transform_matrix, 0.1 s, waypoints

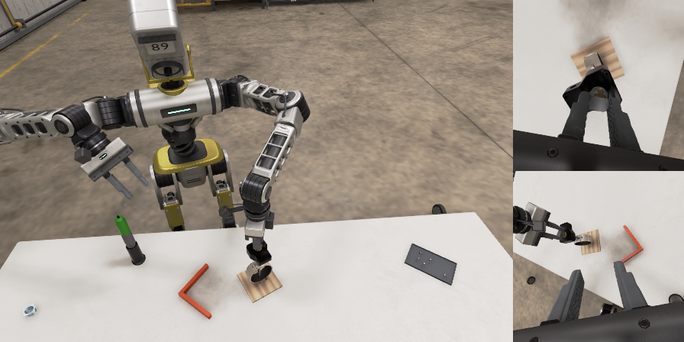R 427 -151 422, 41 45 -80, 26 -89 -37, 38. L 539 127 221, 0 -1 -100, -89 46 0, 24. Base. Camera 1045 -23 944, -72 22 -65, 31 95 -3
right matrix: 0.874 0.263 0.408 0.427 0.060 -0.893 0.446 -0.151 0.482 -0.365 -0.797 0.422; gripper: 0.038
left matrix: -0.456 -0.890 -0.004 0.539 -0.890 0.457 -0.009 0.127 0.010 -0.001 -1.000 0.221; gripper: 0.024
base: 0.000 0.000 0.000

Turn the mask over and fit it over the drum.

right matrix: 0.875 0.265 0.405 0.427 0.061 -0.891 0.450 -0.151 0.480 -0.368 -0.796 0.422
left matrix: -0.456 -0.890 -0.004 0.539 -0.890 0.456 -0.015 0.127 0.015 -0.003 -1.000 0.215; gripper: 0.000
base: 0.000 0.000 -0.001
